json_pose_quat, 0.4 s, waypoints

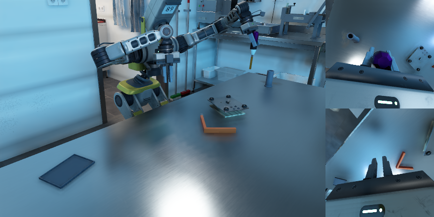R 403 -250 172, 16 -7 -98, 42 91 0, 16. L 513 330 275, 49 6 -87, 13 -99 0, 32. Base. Camera 1191 -1049 521, -66 64 -40, 70 72 0
{"right": {"position": [0.403, -0.250, 0.172], "rotation": [0.086, 0.214, 0.973, -0.019], "gripper": 0.016}, "left": {"position": [0.513, 0.330, 0.275], "rotation": [0.017, -0.965, -0.062, -0.254], "gripper": 0.032}, "base": [0.000, 0.000, 0.000]}

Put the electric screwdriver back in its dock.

{"left": {"position": [0.556, 0.485, 0.264], "rotation": [0.064, -0.937, -0.226, -0.259], "gripper": 0.022}}
